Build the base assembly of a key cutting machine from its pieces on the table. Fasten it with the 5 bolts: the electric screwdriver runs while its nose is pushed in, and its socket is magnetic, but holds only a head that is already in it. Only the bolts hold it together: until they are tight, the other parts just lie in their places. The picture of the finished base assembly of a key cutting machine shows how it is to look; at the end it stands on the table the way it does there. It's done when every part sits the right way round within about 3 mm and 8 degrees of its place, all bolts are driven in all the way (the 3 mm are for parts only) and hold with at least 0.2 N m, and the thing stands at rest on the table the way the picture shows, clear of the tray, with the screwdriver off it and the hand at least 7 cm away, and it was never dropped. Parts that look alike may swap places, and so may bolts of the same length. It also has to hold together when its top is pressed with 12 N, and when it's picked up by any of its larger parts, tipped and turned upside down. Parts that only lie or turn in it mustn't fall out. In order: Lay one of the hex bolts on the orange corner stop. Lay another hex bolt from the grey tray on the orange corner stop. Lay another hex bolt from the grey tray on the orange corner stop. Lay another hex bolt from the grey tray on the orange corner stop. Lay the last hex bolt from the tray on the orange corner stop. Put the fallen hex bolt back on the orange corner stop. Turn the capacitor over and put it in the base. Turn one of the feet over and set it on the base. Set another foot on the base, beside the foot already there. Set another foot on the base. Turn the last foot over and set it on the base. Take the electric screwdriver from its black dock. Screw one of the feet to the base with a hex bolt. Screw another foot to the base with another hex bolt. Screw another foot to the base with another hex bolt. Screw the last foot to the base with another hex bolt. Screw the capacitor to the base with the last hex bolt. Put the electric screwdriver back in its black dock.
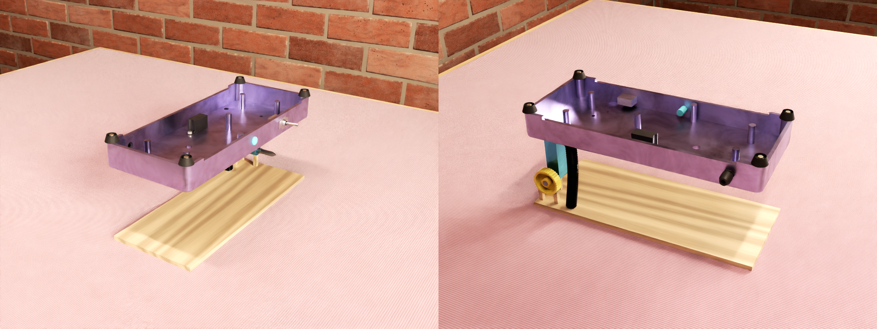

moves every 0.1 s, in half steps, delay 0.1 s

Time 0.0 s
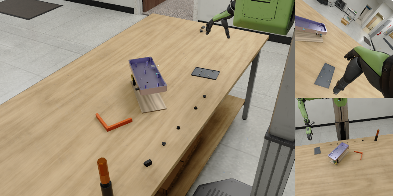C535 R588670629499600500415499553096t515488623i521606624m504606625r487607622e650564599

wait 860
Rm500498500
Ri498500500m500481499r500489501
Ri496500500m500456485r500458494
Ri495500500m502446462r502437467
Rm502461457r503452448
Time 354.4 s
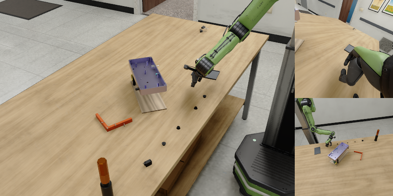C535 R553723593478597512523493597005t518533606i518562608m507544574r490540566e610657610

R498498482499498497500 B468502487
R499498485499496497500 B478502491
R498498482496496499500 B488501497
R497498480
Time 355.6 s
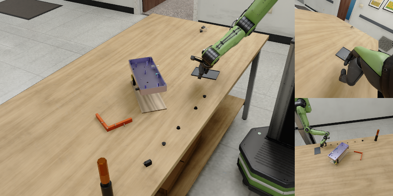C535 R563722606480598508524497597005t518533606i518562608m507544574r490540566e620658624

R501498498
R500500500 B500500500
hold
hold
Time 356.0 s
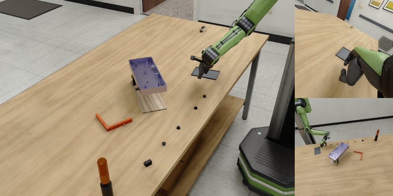C535 R563722606480598508524497597005t518533606i518562608m507544574r490540566e620658624

hold
R497502509500494500500
R492506521500486500500
R490512528498478499500
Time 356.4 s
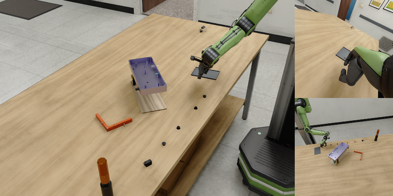C535 R562722607480598508523497597005t518533606i518562608m507544574r490540566e620657625

R486514533498474499500
R486512537500470500500
R486510537500468500500
R487508536500466500500
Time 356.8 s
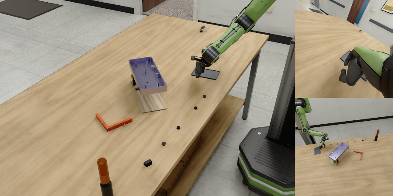C535 R559725614479598504504497600005t518533606i518562608m507544574r490540566e622656633

R487508534501466498500
R491506531503466499500
R494504528503466499500
R495502524503466499500
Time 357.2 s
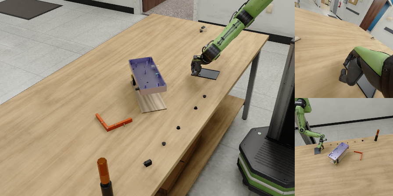C535 R557727621480598499478496597005t518533606i518562608m507544574r490540566e623653643

R496502522503466497500
R497502520503466497500
R499502519503468497500
R500502517503468497500
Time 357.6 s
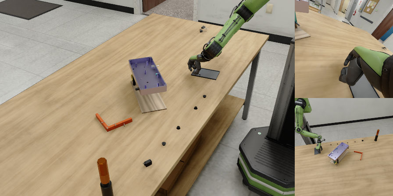C535 R556727626483598496453495588005t518533606i518562608m507544574r490540566e625649652

R503502514503466497500
R506500513504466495500
R508498512504466495500
R509498510504466495500
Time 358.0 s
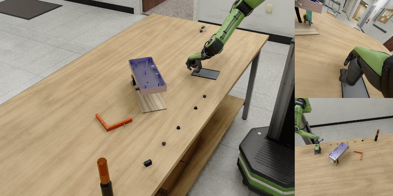C535 R557728629487599495432495573005t518533606i518562608m507544574r490540566e626644659

R509500510504468495500
R511498506504468495500
R513498505504466495500
R515500506504466495500
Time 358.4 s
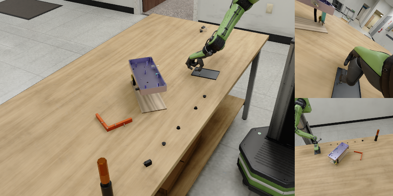C535 R560727632492600496416495554005t518533606i518562608m507544574r490540566e626638665

R518500504504468495500
R520498503504470495500
R518498503504472495500
R517500500502474494500
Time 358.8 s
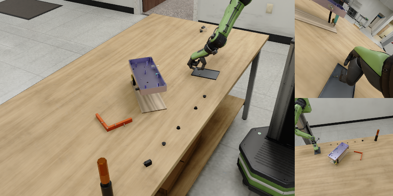C535 R563727633497600498405498531005t518533606i518562608m507544574r490540566e626632670

R515500499501478496500
R515498499501482496500
R511498498501486498500
R506500500501492498500
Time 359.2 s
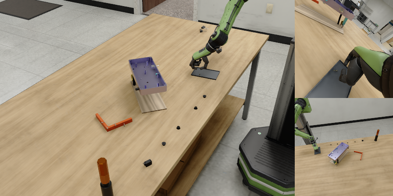C535 R567727633501600499401501514005t518533606i518562608m507544574r490540566e625628673

hold
hold
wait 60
R501500498
R501504496
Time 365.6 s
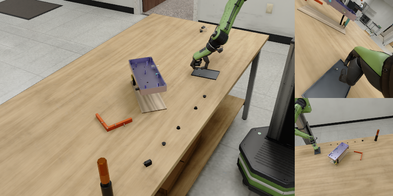C535 R568727633501600500401501510005t518533606i518562608m507544574r490540566e625628673

R502508494
R500508494
R501508492
R500510494
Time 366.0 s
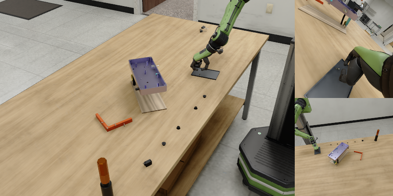C535 R568728632502600500401502510005t518533606i518562608m507544574r490540566e626630672

R500510494500498500500
R502510494500496500500
R502508494500494500500
R500508494500492500500
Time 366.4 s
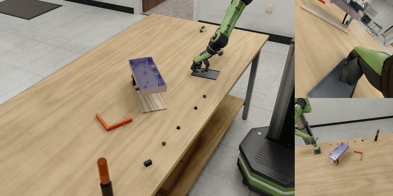C535 R568730630502600500400502509005t518533606i518562608m507544574r490540566e628633671

R500508494500492500500
R500508494498490499500
R500510494498486499500
R500508496500488500500
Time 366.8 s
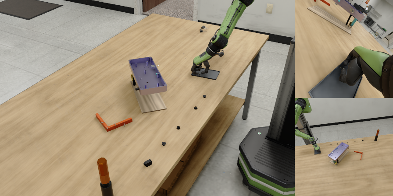C535 R568732629503600499400503501005t518533606i518562608m507544574r490540566e629634670

R501504498
R501502498500498500500
R500504500500498500500
R500504500500498500500
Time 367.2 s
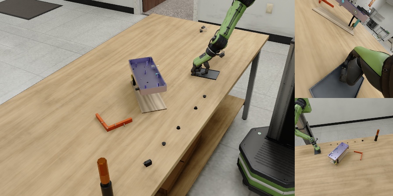C535 R568733629503600500400503497005t518533606i518562608m507544574r490540566e629635670

R500504500500498500500
R500506500500498500500
R500500500500500500500
Ri500501501
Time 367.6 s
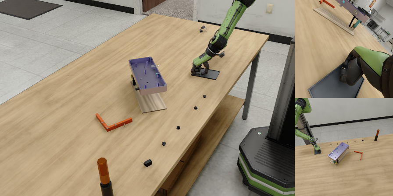C535 R568734629502600500400502495004t518533606i518561607m507544574r490540566e629635669

hold
hold
hold
hold
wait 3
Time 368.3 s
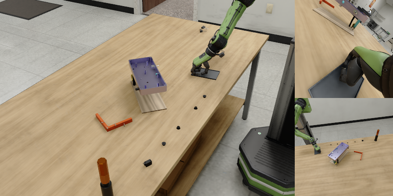C535 R568733629502600500400502495005t518533606i518562608m507544574r490540566e629635670

R503502499
R503504499
R503506499
Rt500505500i500495500
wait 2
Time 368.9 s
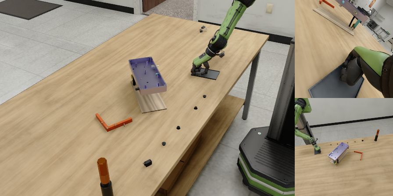C535 R568733629502600499400502496001t518535606i518560608m507544574r490540566e629635669

Ri501495500
hold
Rt500501500i501495500
Rt500502500i500495500
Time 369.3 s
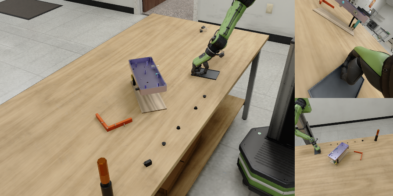C535 R567733629502600499400502495000t518538606i519556608m507544574r490540566e629635669

Rt500503500
Rt500504500
Rt500500499i500499499
Rt501502498i501497498m500500499r500500498
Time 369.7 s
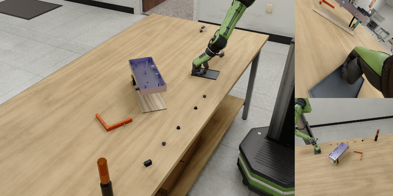C535 R567733628502600499400502495000t517540607i519554608m507544574r490540566e629635669

Rm500500497r500500497
Rr500500497
Rt500502499m500500497r500500497
Rm500500497r500500497
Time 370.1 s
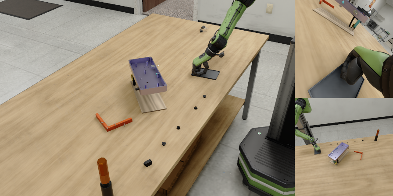C535 R568733629502600499400502496000t518540606i519553607m507544571r490540563e629635669

Rm500500497
Rm500500497r500501498
hold
Rr500501499
Rr500501499
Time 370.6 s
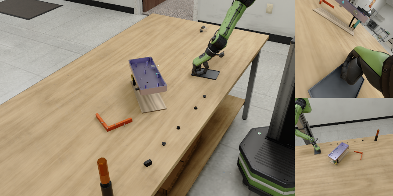C535 R568733629502600499400502496000t518540606i519553607m507544567r490542559e629635669

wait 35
Rt500502498
hold
hold
Rt500502499
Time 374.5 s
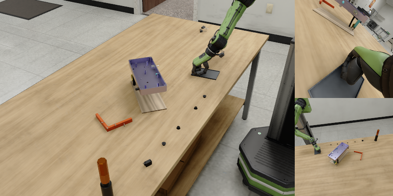C535 R568733629502600499400502496000t518540605i519553607m507544567r490542559e629635669

hold
hold
hold
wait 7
R504494501
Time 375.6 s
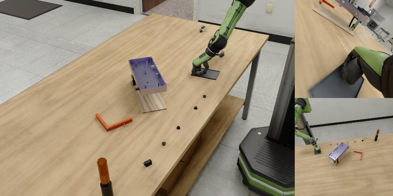C535 R568733629502600499400502496000t518540605i519553607m507544567r490542559e629635669

R502478501500504500500
R494472500499514502500
R485476499499524504500i500498499
R480482497498532506500
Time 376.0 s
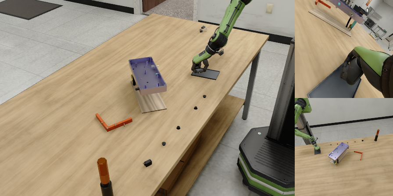C535 R566729629501600499400501503000t518540606i519553607m507544567r490542559e627632671

R479484494496534505500
R481486495496534505500
R480488497498536506500t501502499
R482488497498536506500
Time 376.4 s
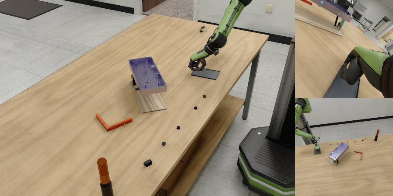C535 R562726628496600496404498528000t518540606i519553608m507544567r490542559e626634669

R482486497497536507500
R484486498495536507500
R485488499495536507500
R487488500497536507500
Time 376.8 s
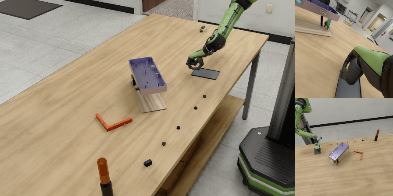C535 R558723627490599495416494554000t518540606i519553607m507544566r490542559e625638665

R488490498497534507500
R489492496495534507500
R491494495495536507500
R495494496496536505500
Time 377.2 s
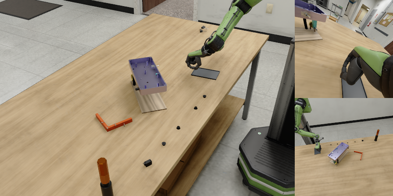C535 R555721626483599496434492575000t518540606i519553607m507544566r490542559e624642660

R495496496498536506500
R498500493496536505500
R499502491496536505500
R502504488496536505500
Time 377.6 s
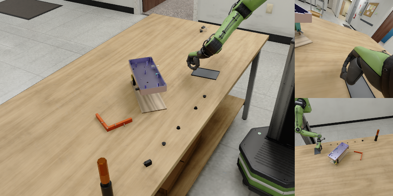C535 R554721625479598498457492590000t518540606i519553607m507544566r490542559e623647653

R503504486497536503500
R507506481497536503500
R508506478497536503500
R512508474497536501500
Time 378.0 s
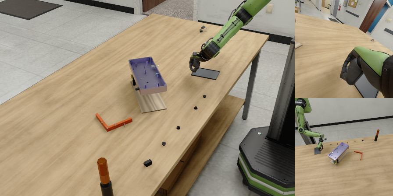C535 R555722621476597502484494599000t518540606i519553607m507544566r490542559e622651644

R514508469498536499500
R515506465498534499500
R516504463498532499500
R517502461499530497500
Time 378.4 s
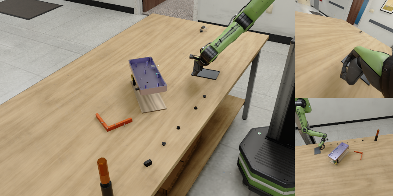C535 R557724615477597506511496599000t518540606i519553607m507544566r490542559e620655633

R516500463501526498500
R514500469501520498500
R510498474501516498500
R507498481501510498500
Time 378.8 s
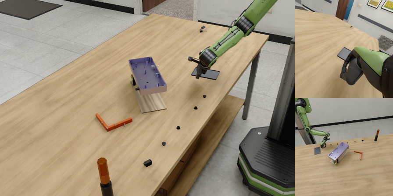C535 R561724607480597510528496596000t518540606i519553607m507544566r490542559e619657623

R503500493
hold
R500500500500500500500
Rt500502500
hold
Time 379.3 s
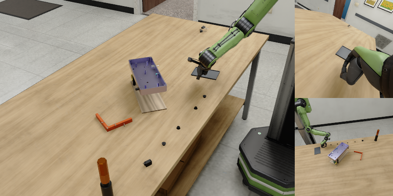C535 R561724606481598511531496595000t518540606i519553607m507544566r490542559e618657620

hold
Rt500502499i501497498
B502500501
R501500498 B509500505
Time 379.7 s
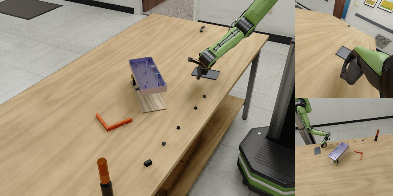C535 R561724606481598511531496595000t518540606i519553608m507544566r490542559e618657620

R499500491498498499500 B520500511
R497498480496496499500 B533500517
R496498475 B543501522
R496498477497498497500 B551501527
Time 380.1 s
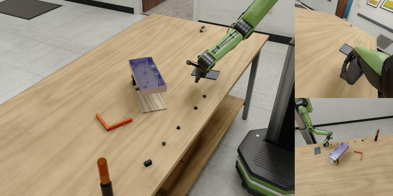C535 R556723594480598508527497596000t518540606i520553608m507544566r490542559e613657610

R499498480496496499500 B558502530
R500498487 B562502532
R502498490498498499500 B563502532
B563502531
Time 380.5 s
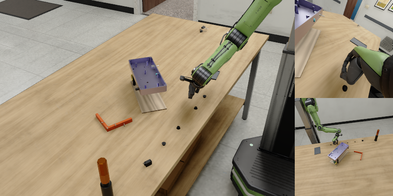C535 R543723556481598504516499599000t518540606i520553608m507544566r490542559e598657580

R501500498 B560502530
R499500502 B554501527
R502500507502502501500 B547501523
R501500513 B537501520
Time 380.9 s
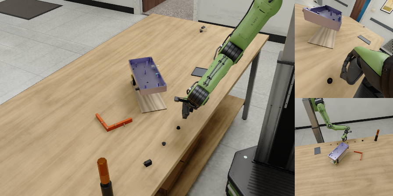C535 R532723519481598502507499600000t518540606i520553608m507544566r490542559e585657549

R499500515501502503500 B525501514
R499500521503504503500 B514500506
R499500525503504503500 B506500499
R498502527503504503500 B507500493
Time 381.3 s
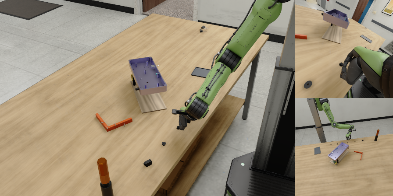C535 R528723504480598504504497600000t518540606i520553608m507544566r490542559e579657535

R497504525503504503500 B514500486
R495506519506504502500 B523500478
R494506517506506502500 B532499471
R494506521506506502500 B539499463
